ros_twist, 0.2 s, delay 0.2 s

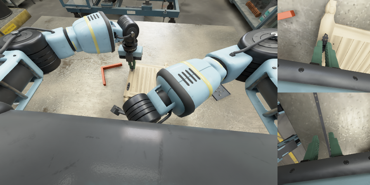R 257 7 813, 0 1 -100, 100 -4 0, 24. L 581 80 813, -1 -3 -100, -5 -100 3, 9. Base. Head 5 63. Camera 191 6 1251, 46 4 -89, 10 -100 0

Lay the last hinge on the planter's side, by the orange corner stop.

right_twist: {linear: {x: 0.000, y: 0.000, z: 0.000}, angular: {x: 0.00, y: 0.00, z: 0.00}}
right_gripper: {position: 0.024}
left_twist: {linear: {x: 0.000, y: -0.001, z: -0.012}, angular: {x: 0.00, y: 0.00, z: 0.00}}
left_gripper: {position: 0.006}
cmd_vel: {linear: {x: 0.000, y: 0.000}, angular: {z: 0.00}}
head: {pan: 0.00, tilt: 0.00}
